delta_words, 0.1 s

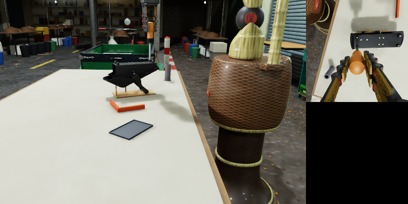R -14 47 1409, 1 100 0, -92 1 -38, 36. Base. Camera 400, 0 31 95, 100 -1 0

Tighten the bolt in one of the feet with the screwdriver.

R right 1 down 4 tipaway 0 close 16 B500500500
